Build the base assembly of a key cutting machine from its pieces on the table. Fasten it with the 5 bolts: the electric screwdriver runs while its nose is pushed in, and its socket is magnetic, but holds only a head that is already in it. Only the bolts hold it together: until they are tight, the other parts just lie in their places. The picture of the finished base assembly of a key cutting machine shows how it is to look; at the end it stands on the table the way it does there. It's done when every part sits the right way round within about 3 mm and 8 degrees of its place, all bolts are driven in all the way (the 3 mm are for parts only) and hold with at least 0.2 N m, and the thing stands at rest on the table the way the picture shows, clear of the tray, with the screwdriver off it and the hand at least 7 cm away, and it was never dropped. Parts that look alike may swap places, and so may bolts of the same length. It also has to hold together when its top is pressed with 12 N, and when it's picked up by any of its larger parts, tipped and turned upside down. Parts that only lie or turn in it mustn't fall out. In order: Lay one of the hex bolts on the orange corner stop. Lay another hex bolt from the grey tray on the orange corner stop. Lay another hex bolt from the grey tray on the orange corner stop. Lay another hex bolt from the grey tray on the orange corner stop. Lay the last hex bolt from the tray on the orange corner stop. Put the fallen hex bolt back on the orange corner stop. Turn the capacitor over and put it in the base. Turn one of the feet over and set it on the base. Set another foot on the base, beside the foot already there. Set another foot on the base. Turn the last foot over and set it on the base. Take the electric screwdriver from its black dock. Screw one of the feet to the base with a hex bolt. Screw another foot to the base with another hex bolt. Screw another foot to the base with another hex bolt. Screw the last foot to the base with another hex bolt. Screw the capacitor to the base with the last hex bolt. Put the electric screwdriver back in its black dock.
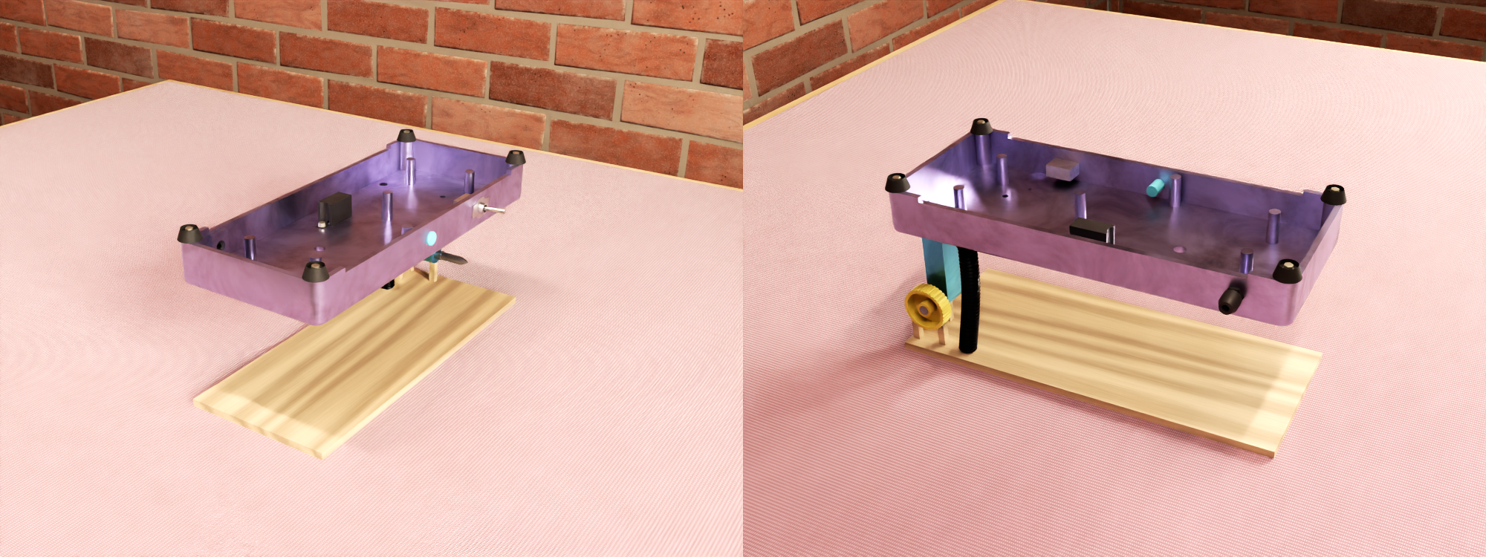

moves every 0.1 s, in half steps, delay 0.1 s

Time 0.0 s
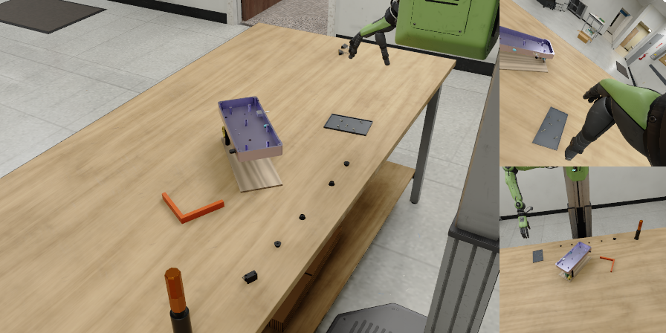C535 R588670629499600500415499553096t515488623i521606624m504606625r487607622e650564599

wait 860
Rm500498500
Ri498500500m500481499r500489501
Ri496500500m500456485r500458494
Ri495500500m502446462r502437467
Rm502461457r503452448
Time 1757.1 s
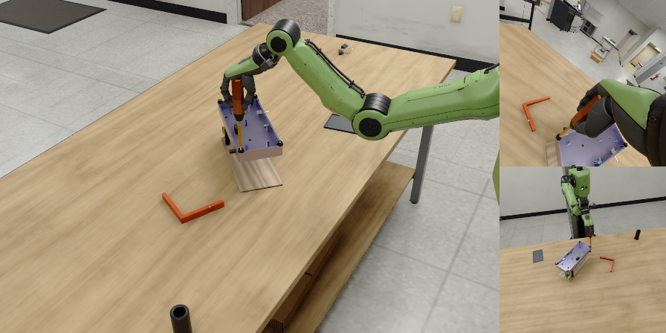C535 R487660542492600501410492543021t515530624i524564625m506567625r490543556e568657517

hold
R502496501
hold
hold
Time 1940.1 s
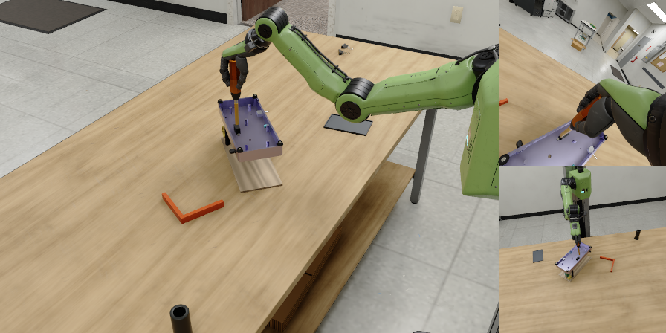C535 R484661574492600503423492563019t515530624i524562625m506567625r490543556e561657538

hold
hold
hold
hold
hold
hold
hold
hold
hold
hold
hold
hold
hold
hold
hold
Rt501529488
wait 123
R502494501
R500480500
R500464500
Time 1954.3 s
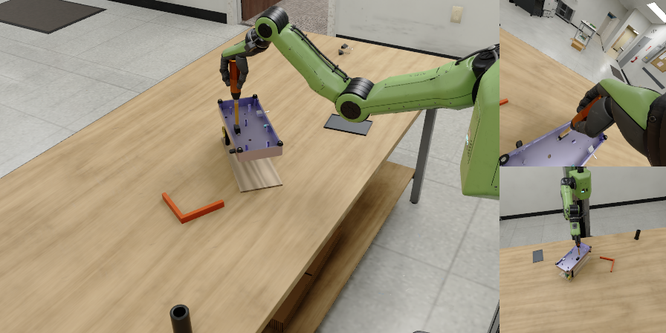C535 R484660575492600503423492563019t515530624i524562625m506567625r490543556e561657538

R501458498500498500500
R503460499
R503474499
hold
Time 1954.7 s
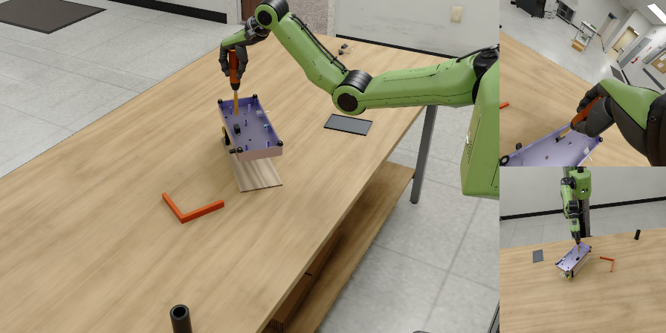C535 R484653574492600502422492562019t515530624i524562625m506567625r490543556e559652538

hold
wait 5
R499498497 B500500503
R493498489500498500500 B500500511
R481496476499494502500 B500500523
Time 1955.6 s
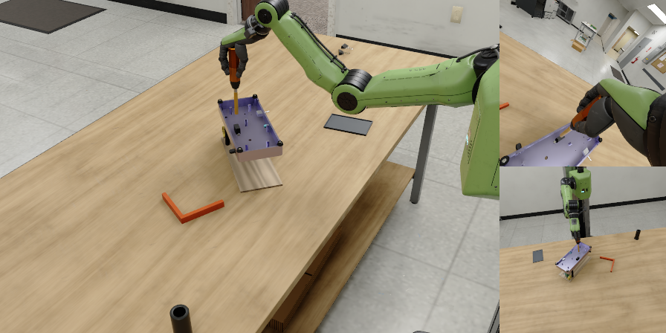C535 R483652574492600502422492562019t515530624i524562625m506567625r490543556e559651538

R472496462499490502500 B500500534
R467498451497488501500 B500500543
R469498450497488501500 B500500552
R475498452497490501500 B500500560
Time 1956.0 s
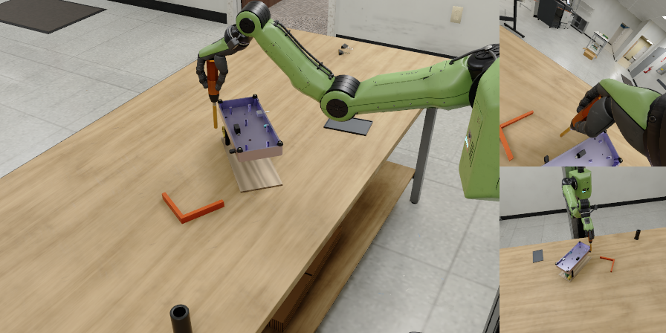C535 R467652552491600499413492549019t514530624i524562625m506567625r490543556e548650526

R480498456497490501500 B500500566
R485496460499492502500 B501500571
R489496466499494502500 B501500575
R491496473498494499500 B501500578
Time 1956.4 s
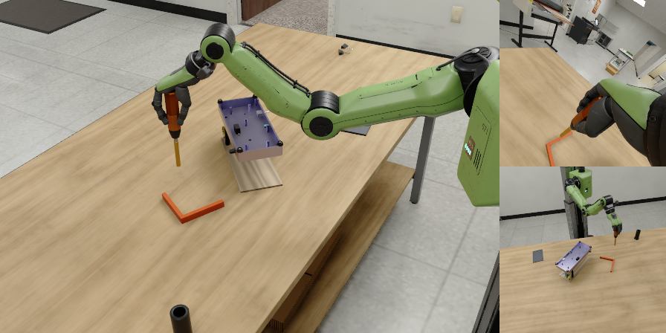C535 R448653507491599495403492524019t514530624i524562625m506567625r490543556e534649503

R497496480 B501500579
R502496490 B501500577
R503498499 B501500574
R503498510 B501500570
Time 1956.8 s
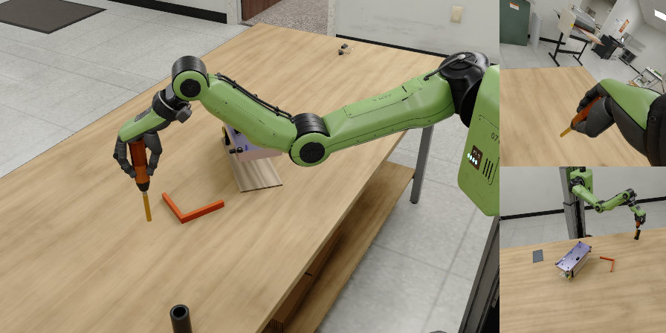C535 R439652457493599492400493497019t514530624i524562625m506567625r490543556e524647475

R501496520501504503500 B501500565
R498496527501506503500 B501500558
R498498535502506501500 B501500549
R497498544502508501500 B500500539
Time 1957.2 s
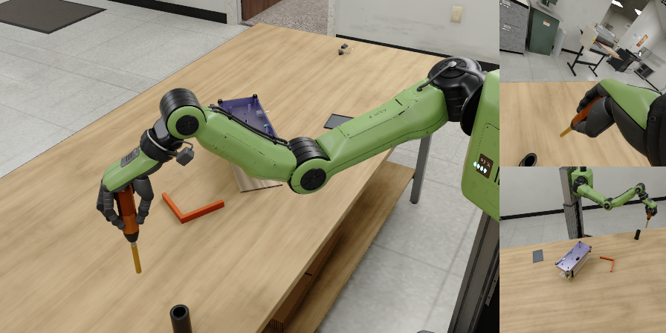C535 R441652421494599491402492479019t514530624i524562625m506567625r490543556e521648455

R494496551502510501500 B500500529
R492496557502512501500 B501500519
R491496559502512501500
R490498556504510500500
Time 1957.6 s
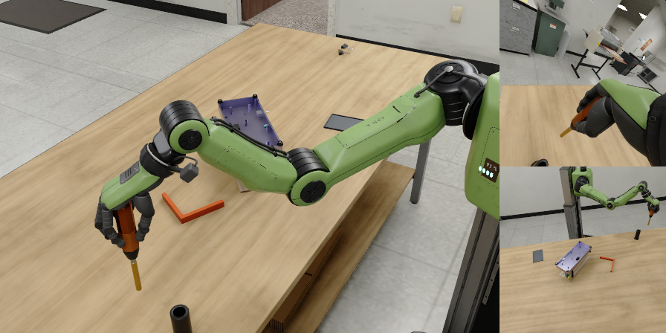C535 R442652414493600493403492477019t514530624i524562625m506567625r490543556e519650450

R494498545504508500500
R498496529502506501500
R500496513
R500498504
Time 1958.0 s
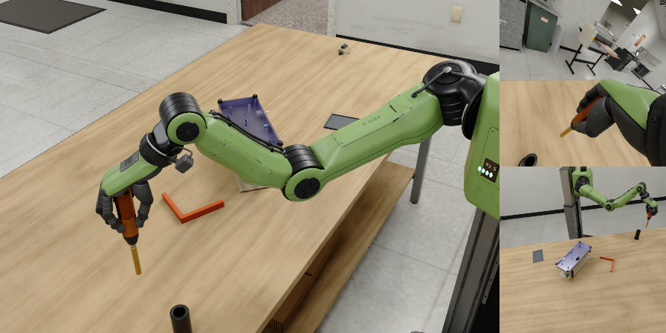C535 R441652423493600495402492483019t514530624i524562625m506567625r490543556e518651455

R501498503
hold
hold
hold
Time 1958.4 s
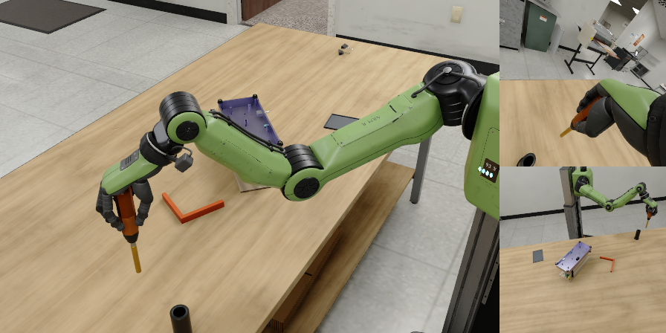C535 R440652424493600496402492484019t514530624i524562625m506567625r490543556e518651455

hold
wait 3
R508504496
R521518491500498500500
R533530485501496498500
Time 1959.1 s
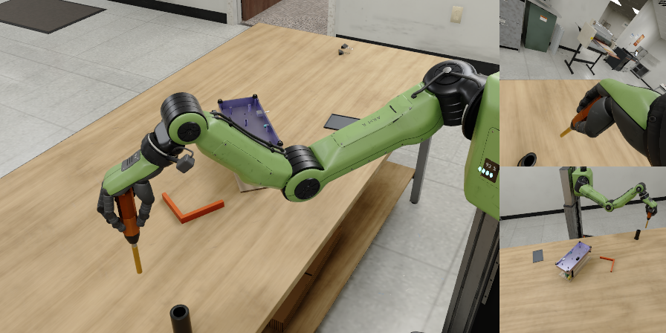C535 R442653423493600495402492483019t514530624i524562625m506567625r490543556e518652455

R546538481501494498500t502529488
R550540480501494498500
R551538483501494498500
R543528488499496497500
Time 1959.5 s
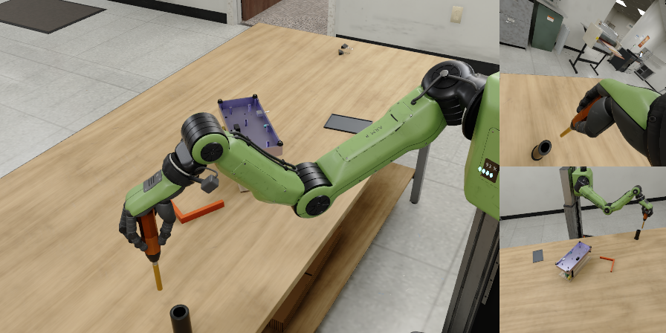C535 R451662419494600496402493479019t514531624i524562625m506567625r490543556e523662455

R538524491
R526516493501498498500
R512506496
hold
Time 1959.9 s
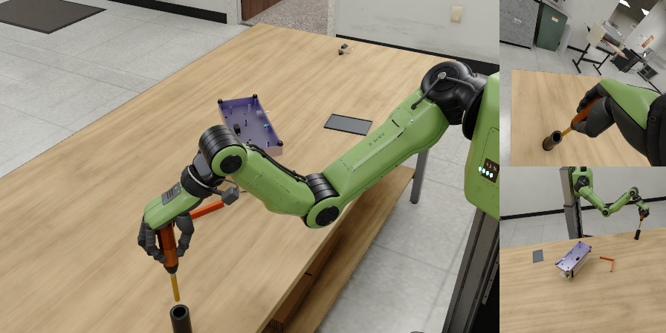C535 R458667418495600495403494477019t514531624i524562625m506567625r490543556e528669455

R500498500500500500500
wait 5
Rt503529488
hold
hold
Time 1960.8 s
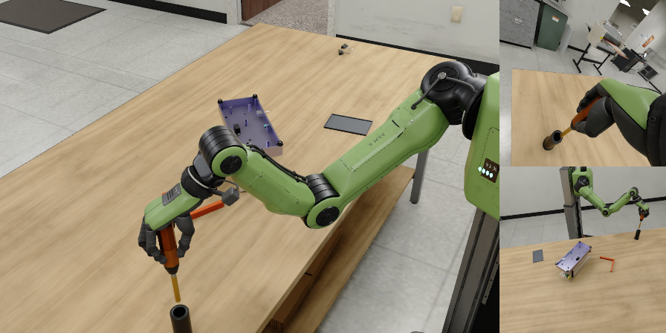C535 R458667417496600495403495477019t514531624i524562625m506567625r490543556e528669454

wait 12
Rt502529488
hold
hold
hold
hold
hold
hold
hold
hold
R501506498
R500524494
R500544494
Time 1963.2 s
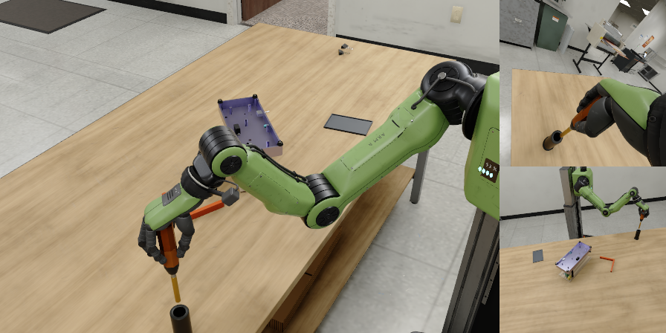C535 R458668417496600495403495477019t515531624i524562625m506567625r490543556e528669454

R501560496
R503568499
R502566501
R502558501499500502500
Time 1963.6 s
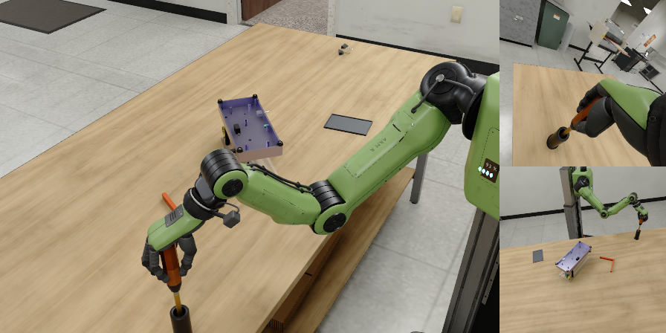C535 R458680417496600495403495477019t515531624i524562625m506567625r490543556e532676457

R503546499
R501534498
R500524500500500500500
R502514501
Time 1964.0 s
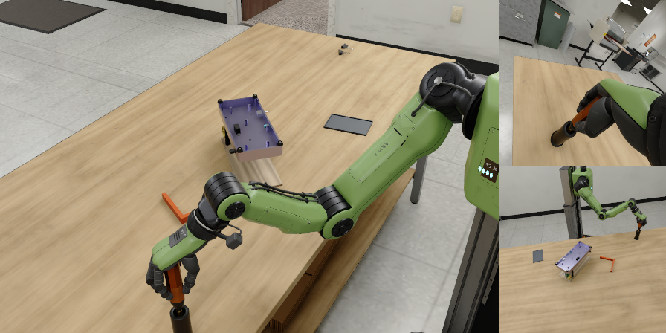C535 R458691416495600494403494477019t515531624i524562625m506567625r490543556e536681459

R500504500
R500498500
hold
hold
hold
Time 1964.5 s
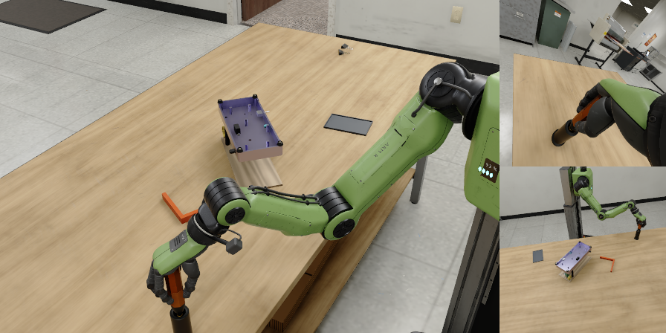C535 R458694416496600494403494477019t515531624i524562625m506567625r490543556e537682459

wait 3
R500500500
R500504500
R500504500
R500504500
R500504500
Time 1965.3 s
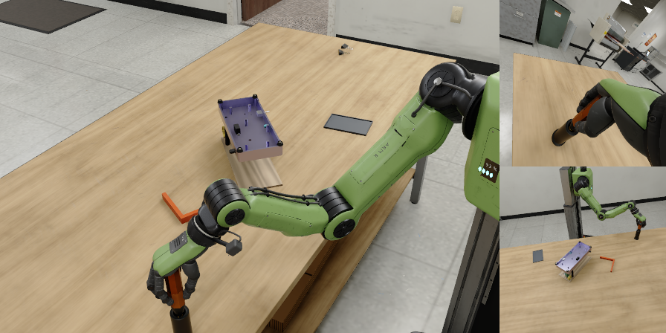C535 R458695417496600495403494477019t515531624i524562625m506567625r490543556e537682459

R500504500
R500504500
R502504501
R503504499
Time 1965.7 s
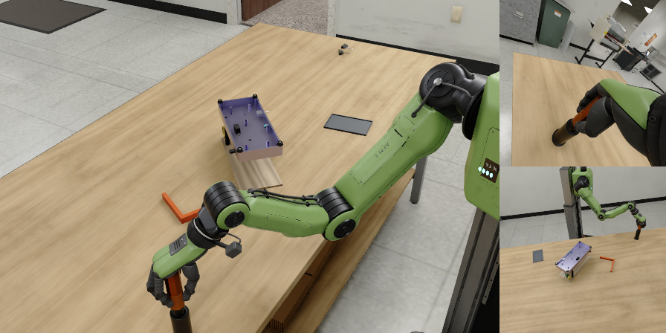C535 R458696416495600494403494477019t515531624i524562625m506567625r490543556e538682459

R503504499
R502504501
R500504500
hold
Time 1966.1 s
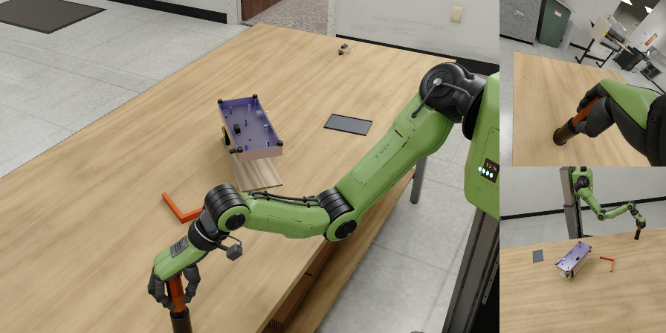C535 R458698416496600494403494477019t515531624i524562625m506567625r490543556e538683460

R500500500i498491497
hold
hold
hold
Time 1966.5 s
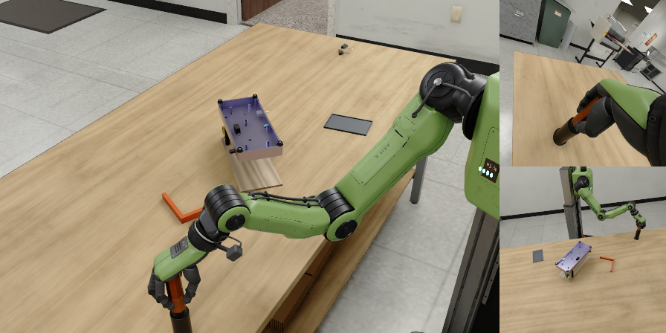C535 R458698416496600494403494477019t515530624i523562625m506567625r490543556e538683460

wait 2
R500500500t502525490i499492497m500483492
Rt500511497i500497499m500493497
Rt500499500i500501500m500501500
Rt500498500i500502500m500502500
Rt500497500i499503500m500503500
Rt500497500i499504500m500503500
Rt500489500i500511500m500509500r500499504
Rt500486500i501514500m500512500r500497506
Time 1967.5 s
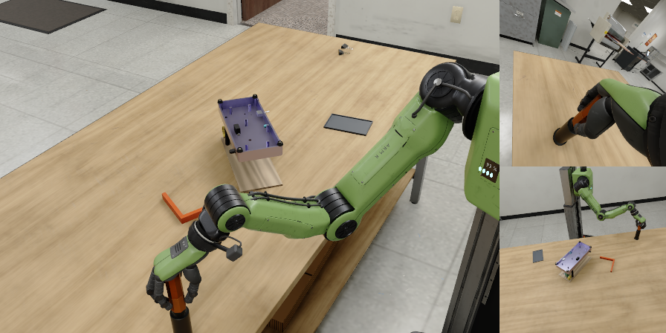C535 R458698416495600494403494477028t515526624i523567625m506572625r490543556e538683460

Rm500507500r500497507
Rr500499506
Ri500502500
hold
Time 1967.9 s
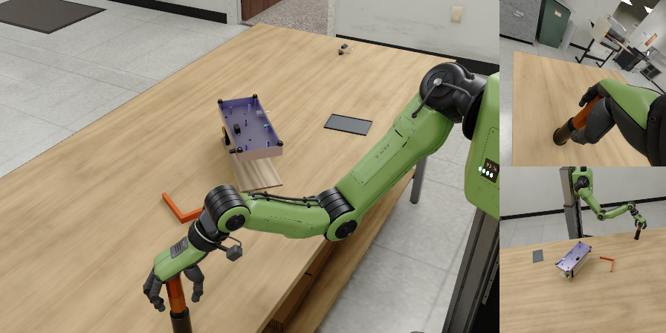C535 R458698416495600494403494477052t515513624i524580625m506581625r490540564e538683460

Rr500500501
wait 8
R500492500
R503476499
R500458500
R500446500
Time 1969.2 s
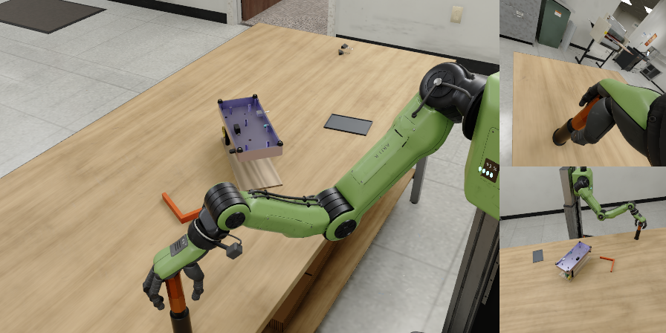C535 R458696416495600494403494477053t515513624i524580625m506581625r490540566e538682459

R498440499
R498436499
R498438499
R500444500
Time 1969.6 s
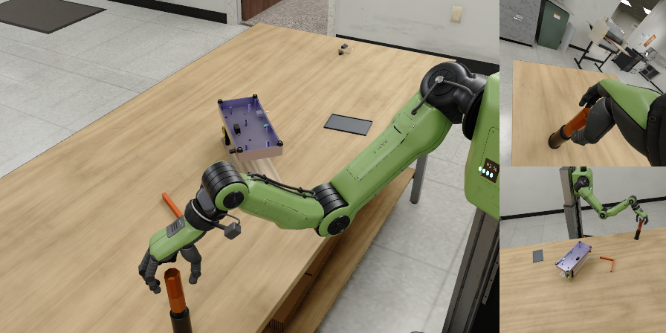C535 R458683416495600495403494477053t515513624i524580625m506581625r490540566e533677457

R502452501
R502462501
R502474501
R500488500
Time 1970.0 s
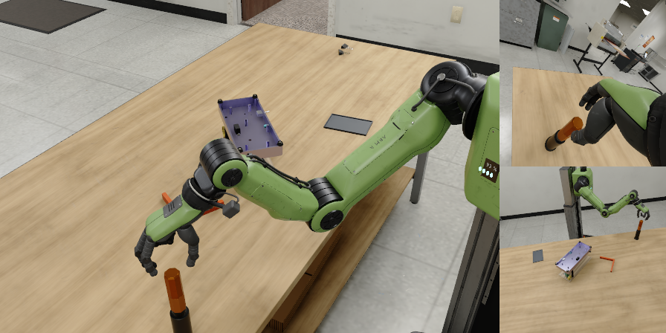C535 R458672416495600495403494477053t515513624i524580625m506581625r490540566e530672455

hold
hold
hold
hold
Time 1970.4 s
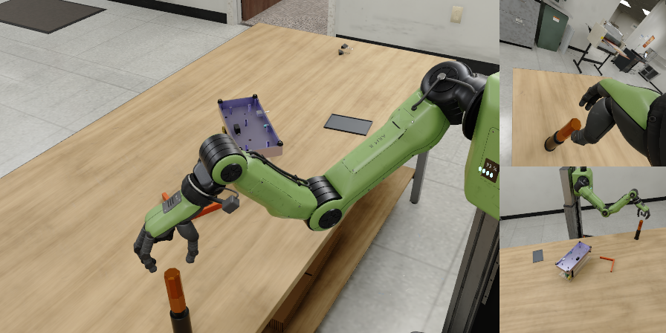C535 R458671416495600495403494477053t515513624i524580625m506581625r490540566e529671455

hold
hold
hold
hold
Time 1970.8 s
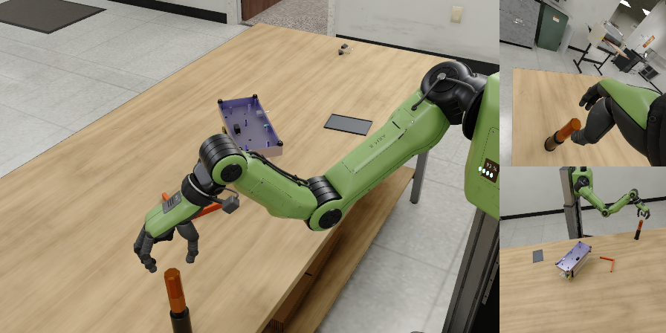C535 R458671416495600495403494477053t515513624i524580625m506581625r490540566e529671455

hold
hold
hold
hold
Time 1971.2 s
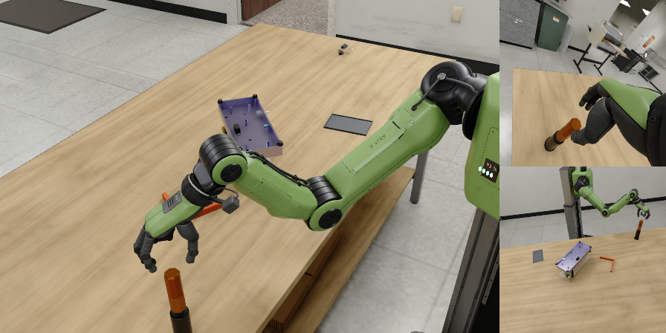C535 R458671416495600495403494477053t515513624i524580625m506581625r490540566e529671455

done
